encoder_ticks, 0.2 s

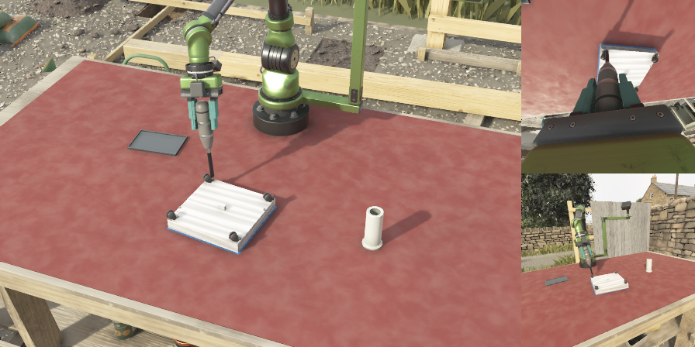R joints 4 0 -15 120 3 56 -57, 352 -73 185, 28 15 -95, -21 97 9, 39. Camera 1655 613 1116, -74 -31 -60, -37 93 -2
2097,2049,1872,3418,2084,2690,1402,39

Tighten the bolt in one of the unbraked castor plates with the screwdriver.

2098,2035,1872,3409,2067,2715,1405,29
